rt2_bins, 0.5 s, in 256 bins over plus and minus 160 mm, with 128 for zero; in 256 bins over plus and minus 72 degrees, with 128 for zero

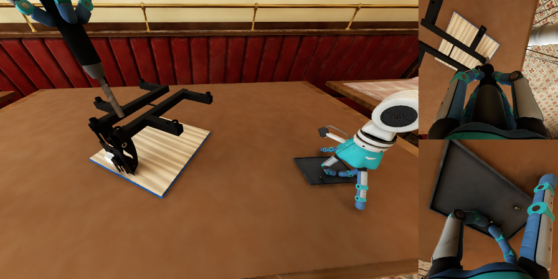R 467 -299 765, -1 0 -100, 6 -100 0, 8, tips 0 -11 111, 95 0 110, 0 11 111, -96 0 109. L 359 257 1119, 0 -12 -99, -42 -90 11, 22, tips 0 17 122, 17 0 123, 0 -18 122, -18 0 123. Base. Head 12 42. Camera 158 17 1119, 73 16 -67, 21 -98 0

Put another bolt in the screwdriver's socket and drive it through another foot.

0 128 128 124 128 128 128 254 128 132 128 128 128 128 128 124 128 128 128 128 130 94 122 98 134 141 241 128 128 128 128 128 128 128 128 128 128 128 128 128 128 128 128 128
